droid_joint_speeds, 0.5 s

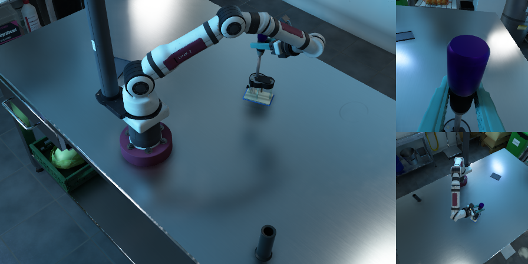R joints 33 53 66 11 121 10, 454 -63 223, 8 88 -46, 100 -9 0, 29. Camera -563 -808 1102, 48 49 -73, 72 -70 1

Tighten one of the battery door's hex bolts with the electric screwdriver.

[0.00, 0.01, 0.01, 0.01, -0.02, -0.01, 1.00]
